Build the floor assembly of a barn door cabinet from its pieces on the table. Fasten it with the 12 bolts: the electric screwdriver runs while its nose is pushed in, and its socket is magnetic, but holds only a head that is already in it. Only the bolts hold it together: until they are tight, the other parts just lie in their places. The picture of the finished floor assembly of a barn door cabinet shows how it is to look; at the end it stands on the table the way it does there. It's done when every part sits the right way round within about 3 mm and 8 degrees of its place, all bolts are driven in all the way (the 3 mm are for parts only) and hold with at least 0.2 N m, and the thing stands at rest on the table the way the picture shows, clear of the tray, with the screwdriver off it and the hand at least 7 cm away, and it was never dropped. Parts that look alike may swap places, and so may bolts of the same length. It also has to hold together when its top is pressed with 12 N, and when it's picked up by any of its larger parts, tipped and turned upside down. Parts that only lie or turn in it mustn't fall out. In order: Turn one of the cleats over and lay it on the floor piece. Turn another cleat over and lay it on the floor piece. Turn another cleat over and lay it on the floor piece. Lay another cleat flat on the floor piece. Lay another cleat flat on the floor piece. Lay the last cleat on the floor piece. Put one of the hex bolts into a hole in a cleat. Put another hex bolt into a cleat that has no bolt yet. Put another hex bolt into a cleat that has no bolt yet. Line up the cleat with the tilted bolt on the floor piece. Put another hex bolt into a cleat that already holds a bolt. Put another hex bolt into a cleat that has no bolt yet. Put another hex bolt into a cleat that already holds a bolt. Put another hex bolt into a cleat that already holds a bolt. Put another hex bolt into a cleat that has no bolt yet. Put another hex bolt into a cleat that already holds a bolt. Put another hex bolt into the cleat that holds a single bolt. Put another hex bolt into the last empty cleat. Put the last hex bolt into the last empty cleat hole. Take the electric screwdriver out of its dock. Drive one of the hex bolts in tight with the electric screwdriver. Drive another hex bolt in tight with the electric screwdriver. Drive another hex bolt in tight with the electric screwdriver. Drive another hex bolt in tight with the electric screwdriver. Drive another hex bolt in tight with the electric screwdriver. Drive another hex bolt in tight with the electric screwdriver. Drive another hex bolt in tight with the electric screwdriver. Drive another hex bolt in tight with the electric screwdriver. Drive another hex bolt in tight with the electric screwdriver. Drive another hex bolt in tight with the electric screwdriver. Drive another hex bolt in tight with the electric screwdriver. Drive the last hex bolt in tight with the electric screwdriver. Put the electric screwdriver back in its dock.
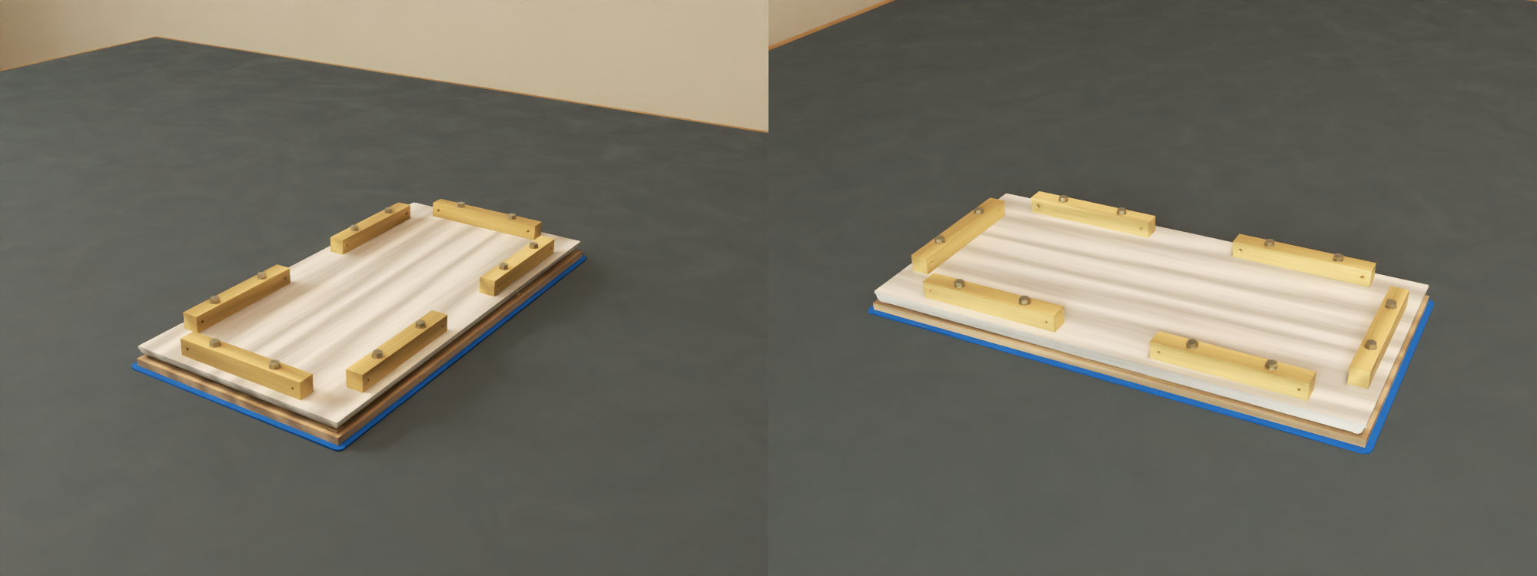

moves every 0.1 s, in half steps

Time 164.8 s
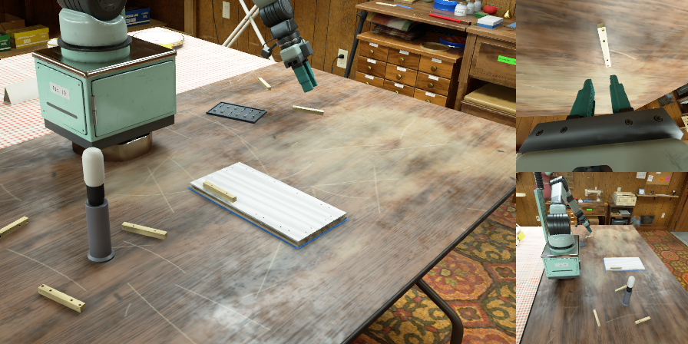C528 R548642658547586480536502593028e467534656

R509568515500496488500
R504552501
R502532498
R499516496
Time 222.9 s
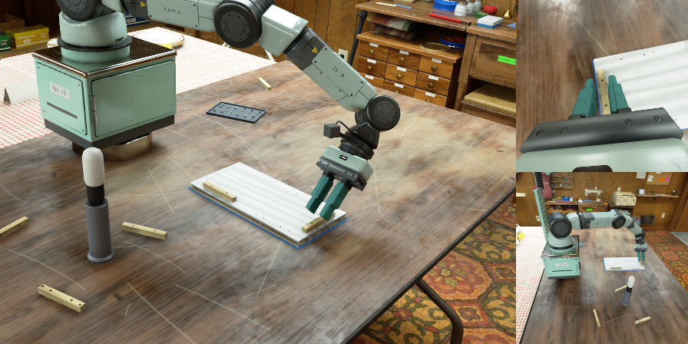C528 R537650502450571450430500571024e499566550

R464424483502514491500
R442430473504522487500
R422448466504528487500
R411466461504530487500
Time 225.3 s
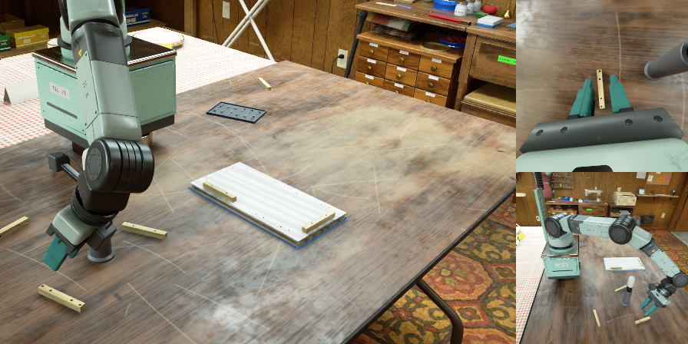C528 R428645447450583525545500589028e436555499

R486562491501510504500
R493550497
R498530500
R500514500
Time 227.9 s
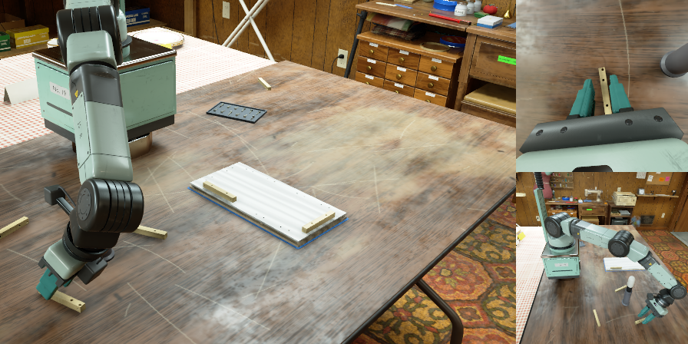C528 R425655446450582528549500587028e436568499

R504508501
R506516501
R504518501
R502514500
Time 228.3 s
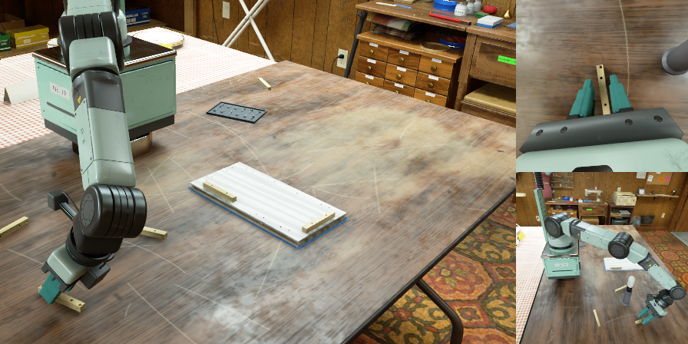C528 R426658446450582528549500587028e436571499

R500508498
hold
hold
R500498500500500500472
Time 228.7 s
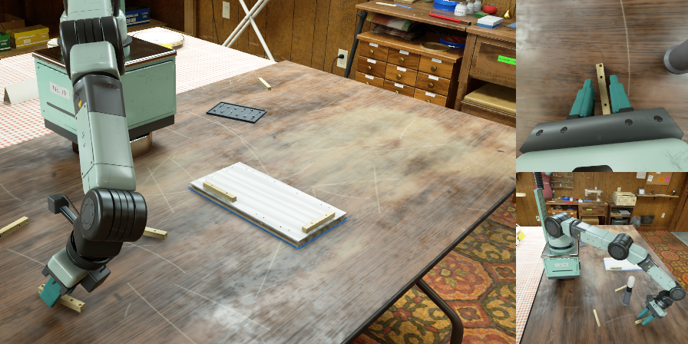C528 R426659446450582528549500587028e436573499

hold
R500500500
hold
hold
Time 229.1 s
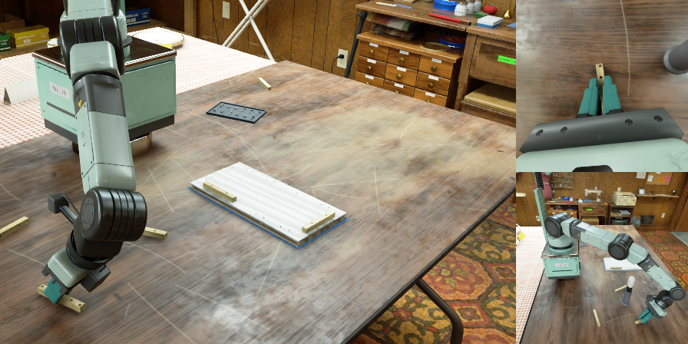C528 R426659446450582528549500587011e436573499

hold
hold
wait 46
R500492500
R500472502
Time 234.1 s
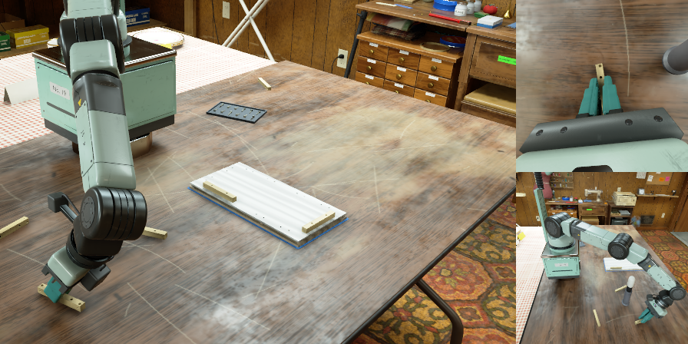C528 R426659446450582528549500587010e436572499

R507452507498500502500
R519440515495498507500
R538440527491496508500
R560446543487496507500e533398522
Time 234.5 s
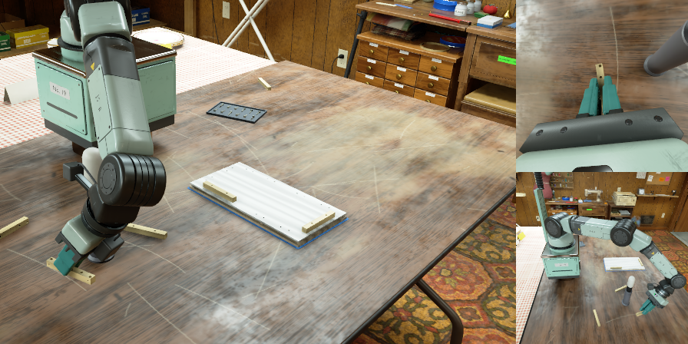C528 R430647449447581524548505588010e440556500

R574460557484496499500
R586476563482496489500
R586488563482496479500
R583496561480496473500
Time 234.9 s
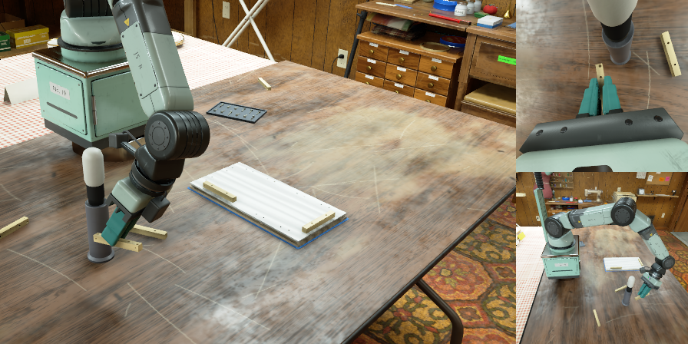C528 R449642463454588510545514588010e446536507

R574498555480498469500
R567498548481498467500
R559500541483496465500
R554504536483496465500
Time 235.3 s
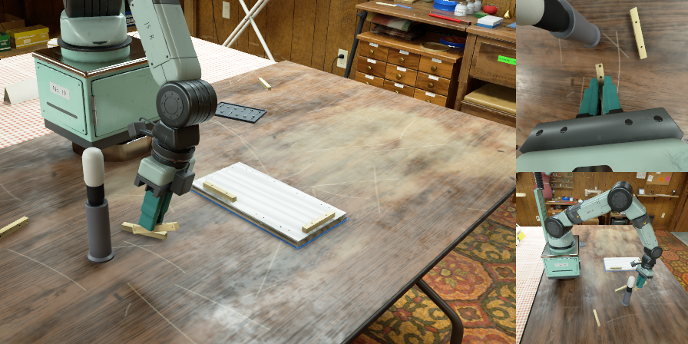C528 R462642473475597496547515587010e447522514

R550506535485498464500
R546504536485498464500
R541506533485498464500
R540506529485496464500
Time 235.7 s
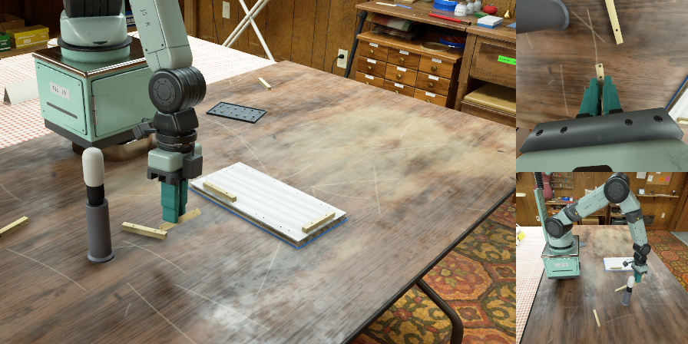C528 R471643479497599486549513586010e446514519

R540508527485496464500
R536508526485498464500
R536508526485498464500
R535506524487496464500
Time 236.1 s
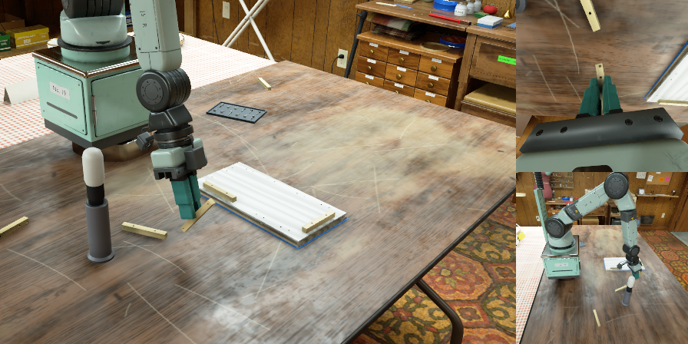C528 R479644485525593475550509586010e450512523

R535506524487496464500
R534504520484498462500
R534504518484498462500
R532506518485498464500e517540480
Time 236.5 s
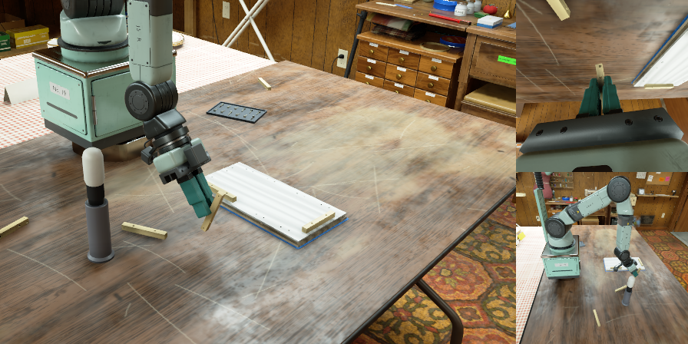C528 R486645490549580466551505586010e454516522

R532506516485496464500
R530508517487496466500
R525510515488498468500
R524514518488498472500
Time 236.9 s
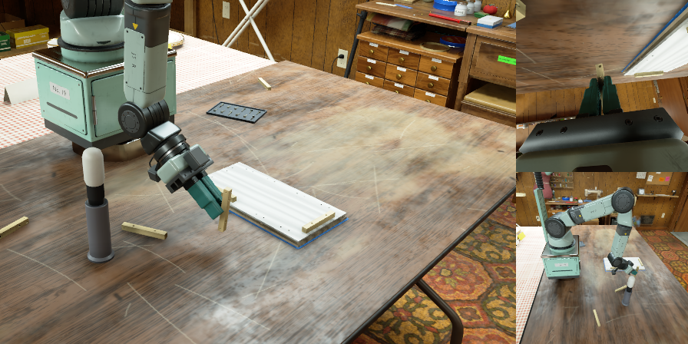C528 R491647493565566461550502587010e456527516

R521520514492498479500
R516526509495498487500
R509522504
hold
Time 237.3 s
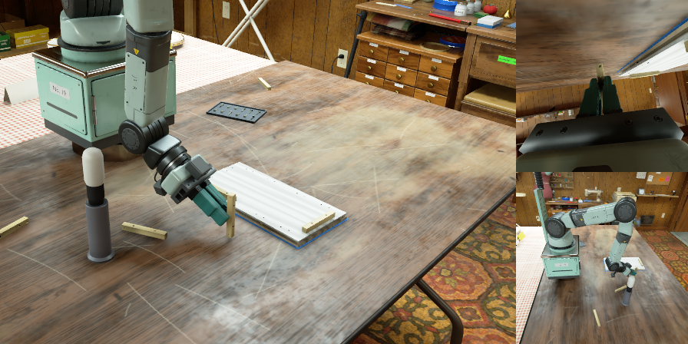C528 R494651495572557460549500587010e457537512

hold
hold
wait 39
R500502500
R500504500502500500500
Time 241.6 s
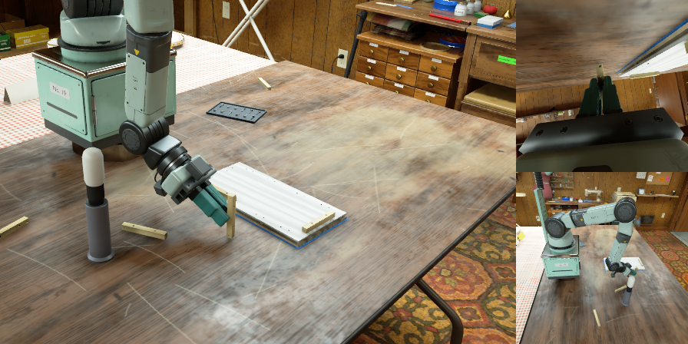C528 R495652495572557460549500587010e457537512

R500504500
R500504500
R500504500
R498504500
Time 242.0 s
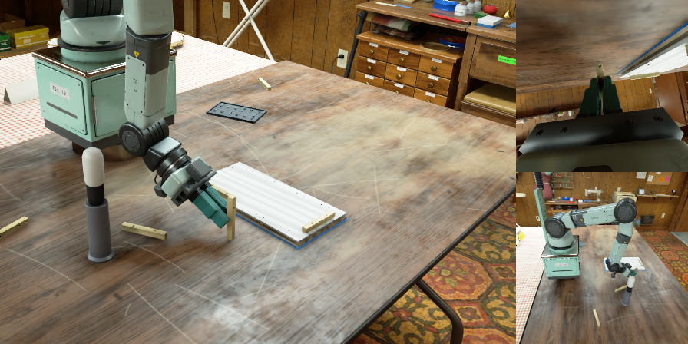C528 R495653495572557460549499587010e457538512

R498504500
R500506500
R500500500
hold
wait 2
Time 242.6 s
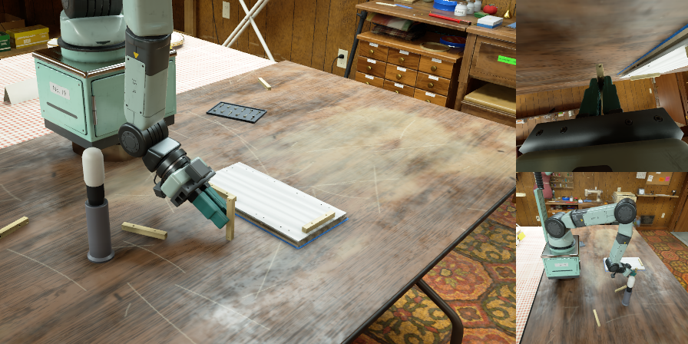C528 R494653495572557460549500587010e457538511

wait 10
R500500500500500500526
hold
hold
hold
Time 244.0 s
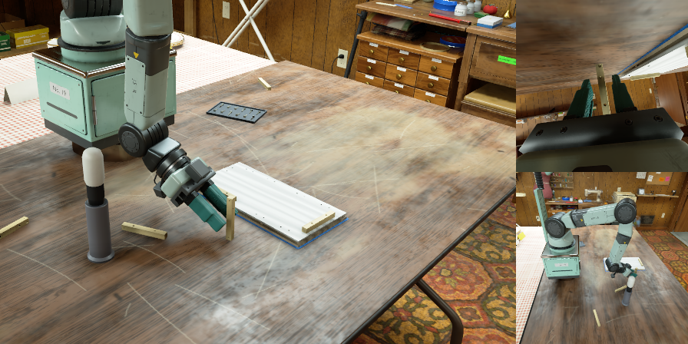C528 R494653495572557460549500587036e457538511

hold
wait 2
R500498500506500509500
R500496500512500518500
R500494500516500527500
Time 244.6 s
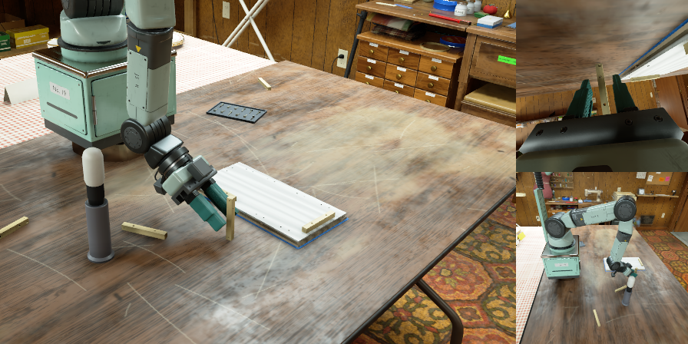C528 R494653495569561462549499587036e458534513

R500496500517500533500
R502496500519498535500
R504494499519498535500
R502494500519500535500
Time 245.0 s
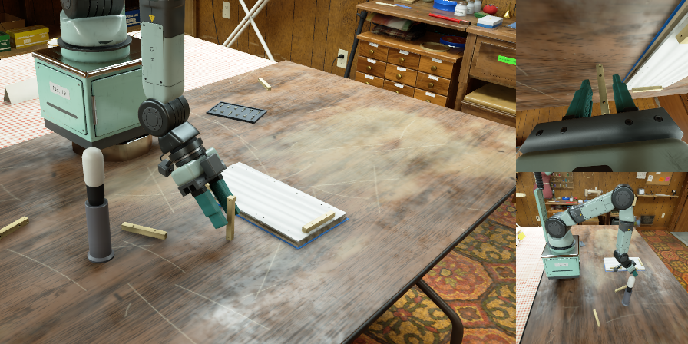C528 R495652495551582473548499588036e459523520

R502496498519500535500
R502498498520500537500
R499498496520500537500
R500498498520500537500
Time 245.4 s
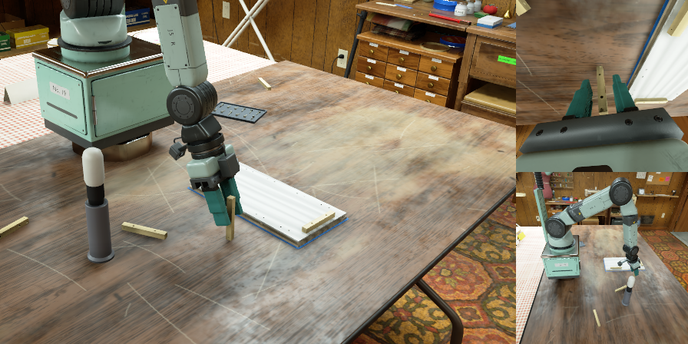C528 R495651495532593483549500587036e456519521

R500498498519500535500
R502498500519498535500
R500498498519498535500
R500500498521500537500
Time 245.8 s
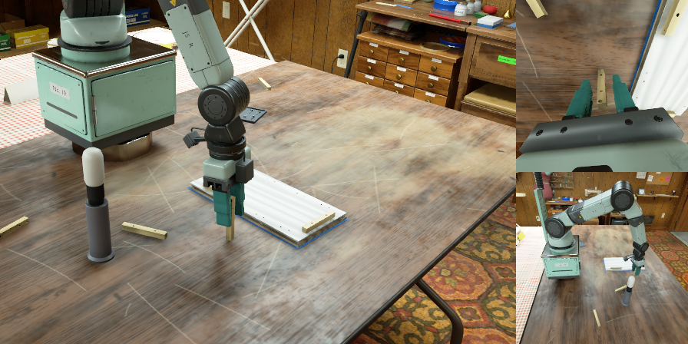C528 R496651494504600498548500588036e454524517

R502500500521500537500
R504502501519500535500
R502502502517500535500
R502504500519500535500
